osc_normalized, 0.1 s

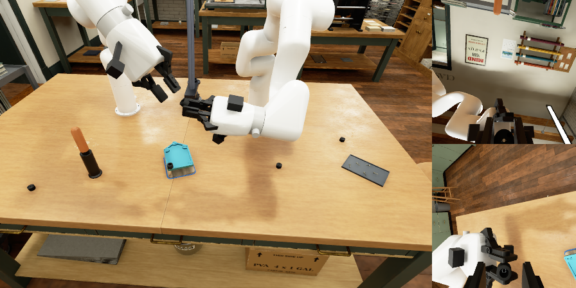R 587 38 1167, 23 60 -77, -13 -76 -63, 38. L 573 101 1103, 0 -98 17, 98 -3 -17, 20. Camera 1093 190 1427, -76 -5 -64, -7 100 1

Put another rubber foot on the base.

[-0.002, 0.009, -0.010, 0.000, 0.000, 0.000, 0.23, 0.000, 0.000, 0.000, 0.000, 0.000, 0.000, 0.99]
